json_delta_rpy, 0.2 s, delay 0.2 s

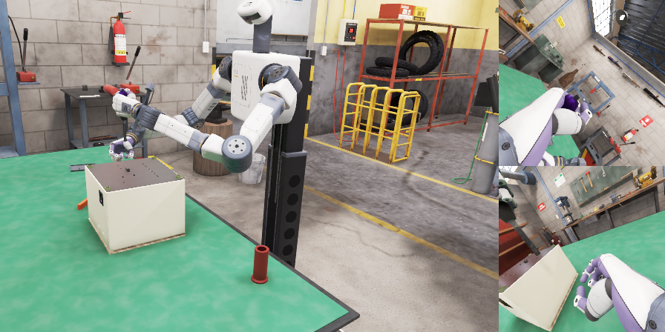R 583 -98 145, -5 91 -41, 99 10 11, 0, tips 18 36 107, 19 58 108, 6 44 74, -10 41 66, -21 39 60. L 566 -87 399, -28 -96 9, -95 27 -13, 0, tips 35 -64 102, 20 -38 68, 5 -37 67, -9 -33 63, -22 -31 61. Base. Camera 851 1444 655, -45 -83 -32, -89 46 5

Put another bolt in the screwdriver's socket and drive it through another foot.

{"right": {"position": {"x": -1.0, "y": 2.7, "z": -17.6}, "rotation": {"roll": -7.8, "pitch": -1.0, "yaw": -1.1}}}
